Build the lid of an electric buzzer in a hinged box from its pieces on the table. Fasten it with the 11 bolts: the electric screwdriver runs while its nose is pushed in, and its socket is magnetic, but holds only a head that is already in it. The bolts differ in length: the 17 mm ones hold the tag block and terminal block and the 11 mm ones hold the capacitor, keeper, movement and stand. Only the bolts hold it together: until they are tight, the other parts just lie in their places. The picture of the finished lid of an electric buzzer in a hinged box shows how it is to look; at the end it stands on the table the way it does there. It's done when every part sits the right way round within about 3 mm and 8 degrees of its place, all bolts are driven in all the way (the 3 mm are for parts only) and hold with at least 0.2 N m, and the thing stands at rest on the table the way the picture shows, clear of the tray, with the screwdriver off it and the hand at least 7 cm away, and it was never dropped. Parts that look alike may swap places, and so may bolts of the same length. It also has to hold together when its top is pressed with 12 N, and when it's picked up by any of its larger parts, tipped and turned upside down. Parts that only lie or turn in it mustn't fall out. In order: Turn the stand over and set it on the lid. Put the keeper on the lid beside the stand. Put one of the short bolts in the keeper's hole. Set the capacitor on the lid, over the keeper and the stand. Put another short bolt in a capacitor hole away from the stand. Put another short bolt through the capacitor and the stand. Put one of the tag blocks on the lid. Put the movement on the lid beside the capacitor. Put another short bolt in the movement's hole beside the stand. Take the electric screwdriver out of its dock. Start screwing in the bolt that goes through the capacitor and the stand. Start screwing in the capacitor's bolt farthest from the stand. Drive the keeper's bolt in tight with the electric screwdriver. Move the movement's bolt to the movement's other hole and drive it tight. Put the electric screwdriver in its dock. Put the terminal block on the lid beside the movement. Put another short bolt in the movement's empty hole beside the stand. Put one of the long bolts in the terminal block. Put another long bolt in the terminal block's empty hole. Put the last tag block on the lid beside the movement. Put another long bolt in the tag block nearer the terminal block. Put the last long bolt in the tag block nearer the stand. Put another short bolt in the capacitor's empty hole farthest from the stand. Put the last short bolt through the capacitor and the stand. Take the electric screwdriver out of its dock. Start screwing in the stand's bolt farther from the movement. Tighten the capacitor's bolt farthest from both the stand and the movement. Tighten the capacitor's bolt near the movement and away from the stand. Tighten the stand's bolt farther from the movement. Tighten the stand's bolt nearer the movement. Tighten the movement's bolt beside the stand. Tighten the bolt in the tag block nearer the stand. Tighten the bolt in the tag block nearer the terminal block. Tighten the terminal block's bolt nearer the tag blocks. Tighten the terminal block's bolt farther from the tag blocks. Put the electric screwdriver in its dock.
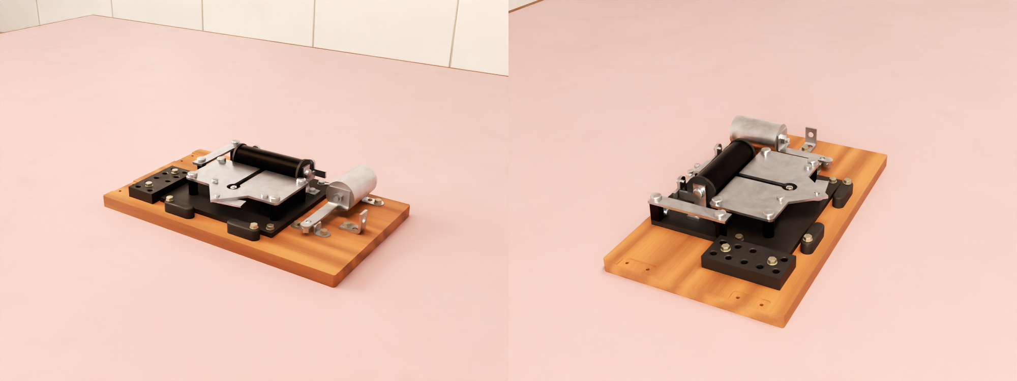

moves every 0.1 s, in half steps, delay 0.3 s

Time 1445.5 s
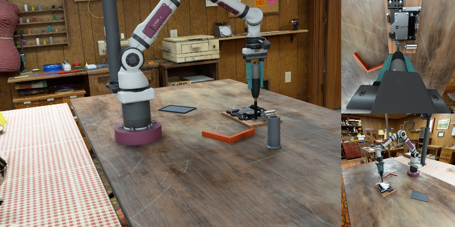C515 R575579625501600500598499521032

hold
hold
hold
hold
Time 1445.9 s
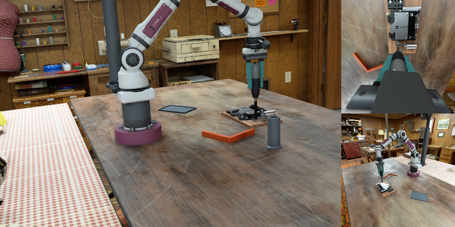C515 R575579625501600500598499521032

hold
hold
hold
hold
